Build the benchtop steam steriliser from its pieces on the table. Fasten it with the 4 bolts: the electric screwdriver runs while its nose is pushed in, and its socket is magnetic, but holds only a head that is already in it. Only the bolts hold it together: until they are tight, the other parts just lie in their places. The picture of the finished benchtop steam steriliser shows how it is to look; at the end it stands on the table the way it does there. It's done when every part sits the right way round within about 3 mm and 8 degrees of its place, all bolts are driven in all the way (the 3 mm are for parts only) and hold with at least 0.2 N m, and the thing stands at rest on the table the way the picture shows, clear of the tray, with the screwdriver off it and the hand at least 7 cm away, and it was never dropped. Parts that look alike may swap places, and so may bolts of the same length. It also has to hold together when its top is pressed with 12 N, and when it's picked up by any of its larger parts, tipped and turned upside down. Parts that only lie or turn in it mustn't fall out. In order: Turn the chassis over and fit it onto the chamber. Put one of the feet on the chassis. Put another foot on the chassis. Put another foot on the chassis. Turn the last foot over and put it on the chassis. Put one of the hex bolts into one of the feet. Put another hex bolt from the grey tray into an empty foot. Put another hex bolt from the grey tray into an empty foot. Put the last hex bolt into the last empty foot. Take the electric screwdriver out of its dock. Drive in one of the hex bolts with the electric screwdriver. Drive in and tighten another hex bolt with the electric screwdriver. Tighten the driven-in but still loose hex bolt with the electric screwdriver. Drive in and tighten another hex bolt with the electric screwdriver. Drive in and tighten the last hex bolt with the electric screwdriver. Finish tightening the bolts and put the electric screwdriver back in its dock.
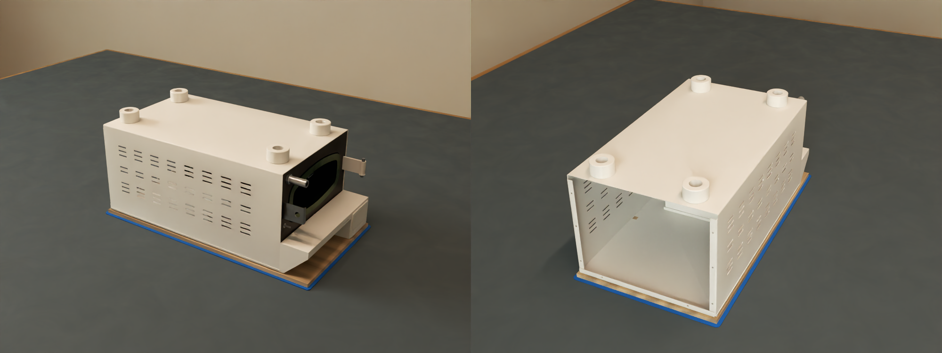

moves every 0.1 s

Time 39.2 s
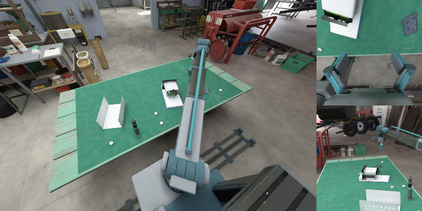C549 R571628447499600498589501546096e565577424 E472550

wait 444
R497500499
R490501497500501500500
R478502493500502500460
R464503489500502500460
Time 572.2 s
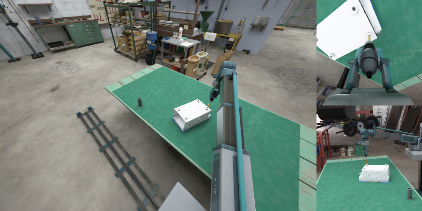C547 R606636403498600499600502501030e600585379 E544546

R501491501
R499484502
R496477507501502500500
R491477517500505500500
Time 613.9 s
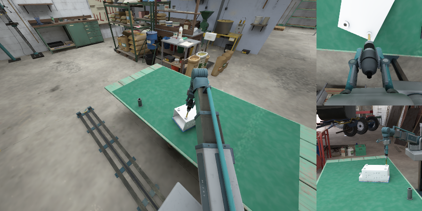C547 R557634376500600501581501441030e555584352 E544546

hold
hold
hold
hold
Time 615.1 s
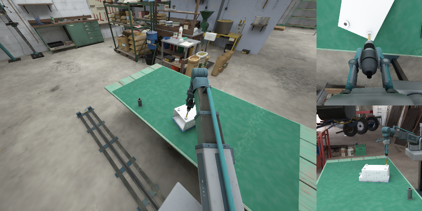C547 R556633376500600501581501441030e554583351 E544546

hold
hold
hold
hold
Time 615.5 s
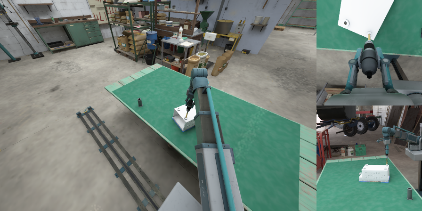C547 R556633375500600501581501441030e554583351 E544546

hold
hold
hold
hold
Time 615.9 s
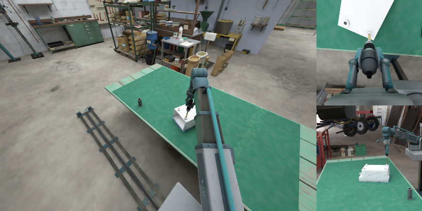C547 R556633375500600501581501441030e554583351 E544546

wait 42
R501500499500500501500
R501501499
hold
hold
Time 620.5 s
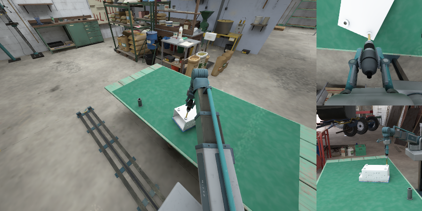C547 R556633375499600501581502441030e554584350 E544546

hold
hold
hold
hold
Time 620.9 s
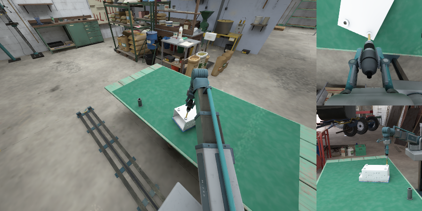C547 R556633375499600501581501441030e554584351 E544546

hold
hold
hold
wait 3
R500500500
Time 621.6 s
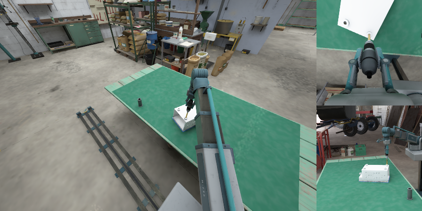C547 R556633375499600501581501441030e555584351 E544546

R500502500
R500503500
hold
hold
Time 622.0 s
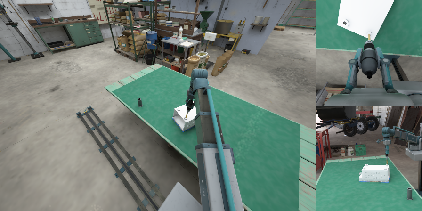C547 R556634375499600501581501441030e555584351 E544546

hold
hold
hold
hold
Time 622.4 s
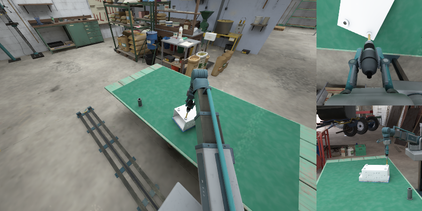C547 R556634375499600501581502441030e555584351 E544546

hold
hold
hold
hold
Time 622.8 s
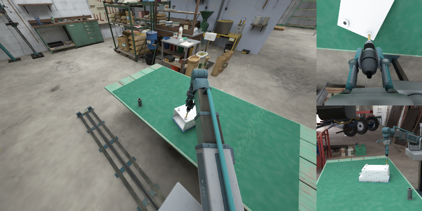C547 R556634375499600501581502441030e555584351 E544546

hold
hold
hold
hold
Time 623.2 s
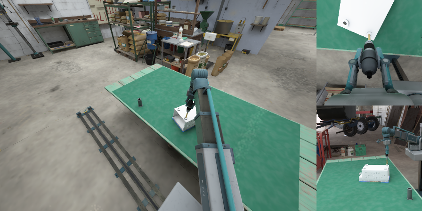C547 R556634375499600501581502441030e555584351 E544546

hold
hold
hold
hold
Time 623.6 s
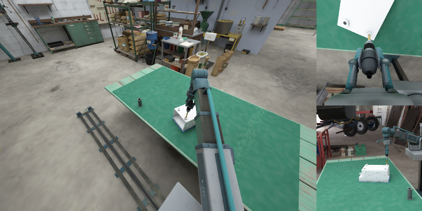C547 R556634375499600501581502441030e555584351 E544546

hold
hold
hold
hold
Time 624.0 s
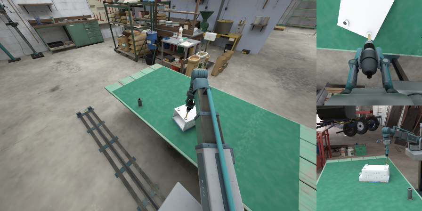C547 R556634375499600501581502441030e555584351 E544546

hold
hold
hold
hold
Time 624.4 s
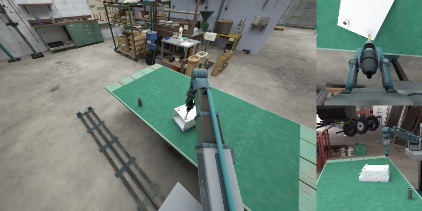C547 R556634375499600501581502441030e555584351 E544546

hold
hold
hold
hold
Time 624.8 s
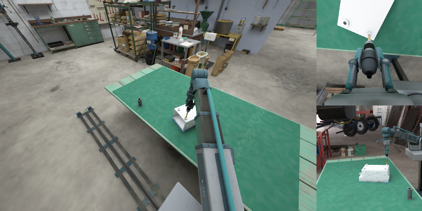C547 R556634375499600501581502441030e555584351 E544546

hold
hold
hold
hold
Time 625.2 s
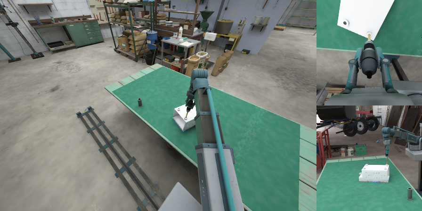C547 R556634375499600501581502441030e555584351 E544546

R500502500
hold
R500503500
hold
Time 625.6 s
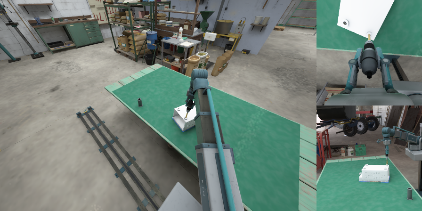C547 R556634375499600501581502441030e555585351 E544546

R500503500
R500503500
hold
R500503500
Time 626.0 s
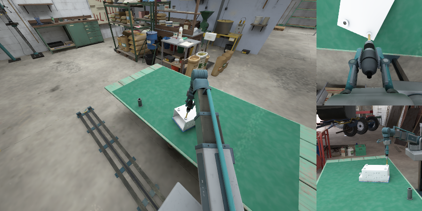C547 R556635375499600501581502441030e555585351 E544546

hold
R500503500
hold
R500503500
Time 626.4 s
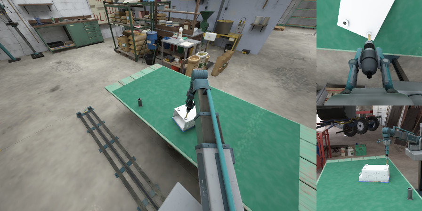C547 R556635375499600501581502441030e555585351 E544546

hold
R500504500
hold
R500503500
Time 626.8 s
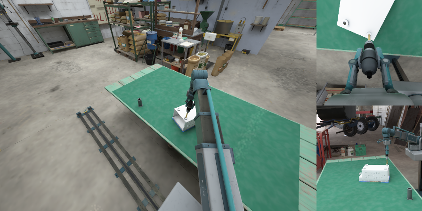C547 R556635375499600501581502441030e555585351 E544546

hold
hold
R500503500
hold
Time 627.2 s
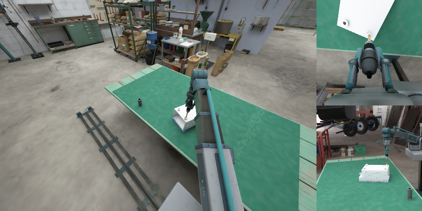C547 R556635375499600501581502441030e555585351 E544546

hold
R500503500
hold
R500504500
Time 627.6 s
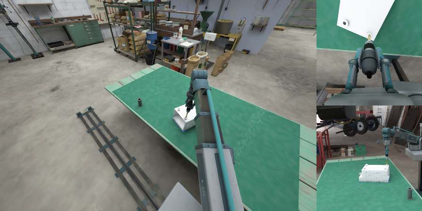C547 R556635375499600501581502441030e555585350 E544546

hold
R500503500
hold
R500503500
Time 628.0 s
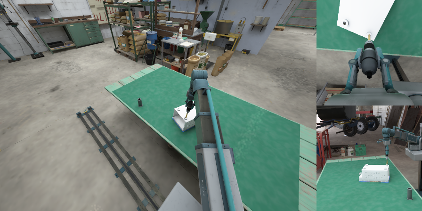C547 R556635375499600501581502441030e555585350 E544546

hold
hold
hold
R500504500
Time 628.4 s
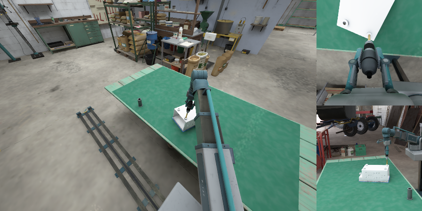C547 R556635375499600501581502441030e554586350 E544546

hold
hold
hold
hold
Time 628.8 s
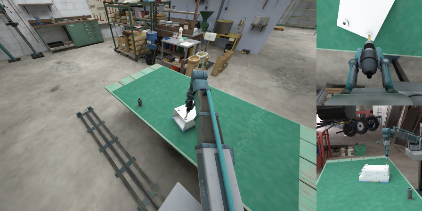C547 R556636375499600501581502441030e554586350 E544546

hold
hold
hold
R500504500
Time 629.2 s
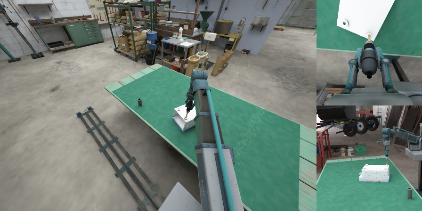C547 R556636375499600501581502441030e555586350 E544546

hold
hold
hold
hold
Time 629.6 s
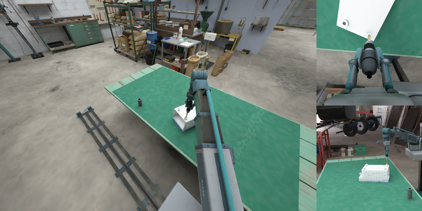C547 R556636375499600501581502441030e554586350 E544546

hold
hold
hold
hold
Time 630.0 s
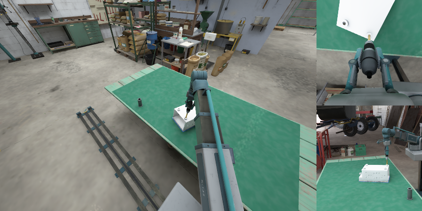C547 R556636375499600501581502441030e554586350 E544546

hold
hold
hold
hold
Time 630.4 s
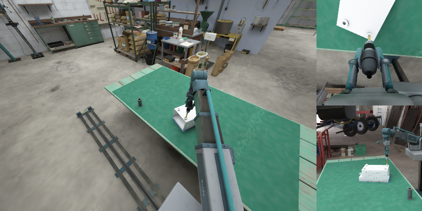C547 R556636375499600501581502441030e555586350 E544546

hold
hold
hold
hold
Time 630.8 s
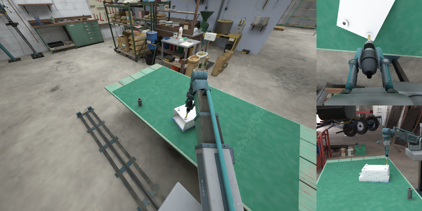C547 R556636375499600501581502441030e555586350 E544546

hold
R500503500
hold
hold
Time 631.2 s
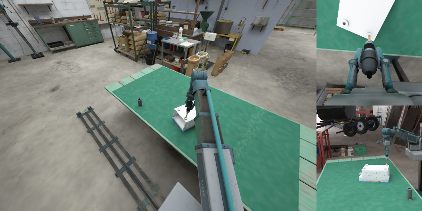C547 R556636375499600501581502441030e555586350 E544546

R500504500
hold
R500503500
hold
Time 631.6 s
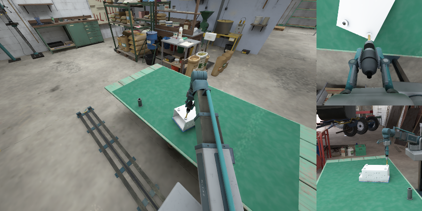C547 R556636375499600501581502441030e555586351 E544546

hold
hold
hold
hold
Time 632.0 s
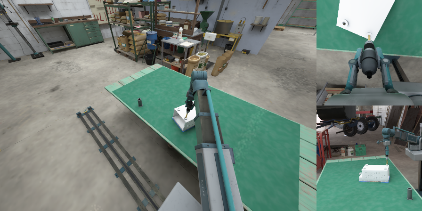C547 R556636375499600501581502441030e555586350 E544546

hold
hold
hold
hold
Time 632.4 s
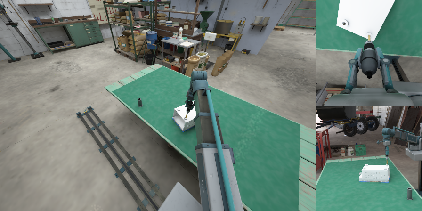C547 R556636375499600501581502441030e555586350 E544546

R500502500
R500499500
R500496500
hold
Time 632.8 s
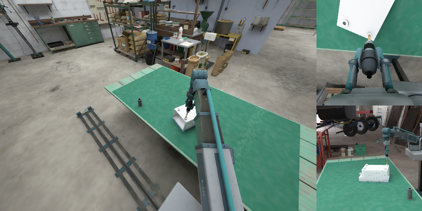C547 R556635375499600501581502441030e555586350 E544546

hold
hold
hold
hold
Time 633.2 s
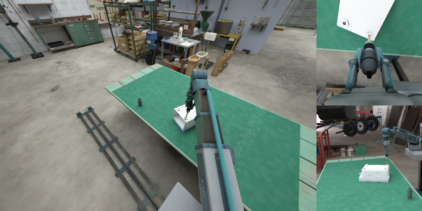C547 R556635375499600501581502441030e554585350 E544546

hold
hold
hold
hold
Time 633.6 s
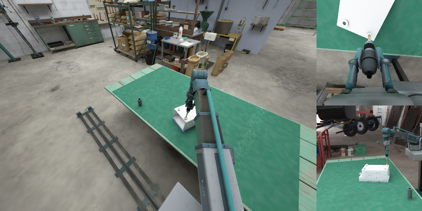C547 R556635375499600501581502441030e554585350 E544546

hold
hold
hold
hold
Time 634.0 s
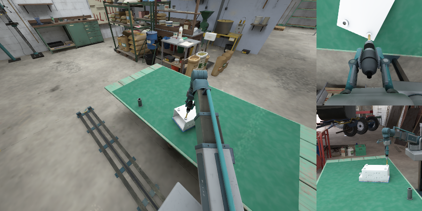C547 R556635375499600501581502441030e554585350 E544546

R500501500
R500503500
R500505500
hold
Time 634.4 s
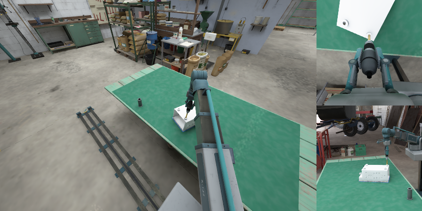C547 R556636375499600501581502441030e555586351 E544546

R500504500
hold
hold
R500504500
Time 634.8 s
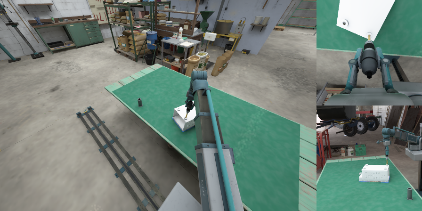C547 R556636375499600501581502441030e555586351 E544546

hold
hold
hold
hold
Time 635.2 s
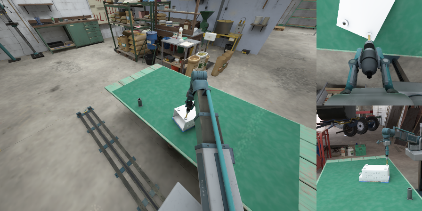C547 R556636375499600501581502441030e554586351 E544546

hold
hold
hold
hold
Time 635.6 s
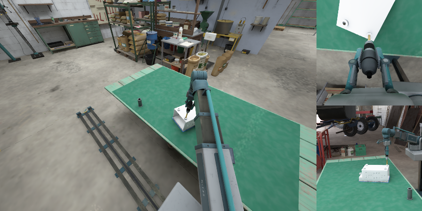C547 R556636375499600501581502441030e554586351 E544546

hold
hold
hold
hold
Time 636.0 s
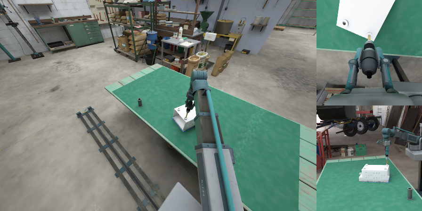C547 R556636375499600501581502441030e554586351 E544546

hold
hold
hold
R500502500
